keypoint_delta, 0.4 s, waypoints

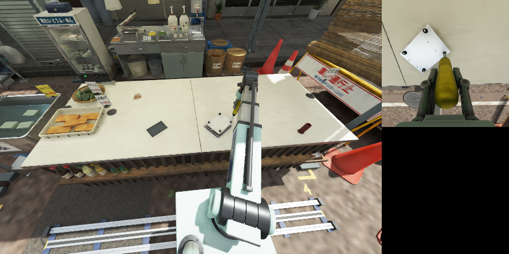R 337 635 673, -1 100 2, 100 1 9, 35. Base. Head -5 52. Camera 852, 0 79 61, 100 0 0

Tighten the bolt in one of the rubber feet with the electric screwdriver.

R500504500535501503465500497 B500500500
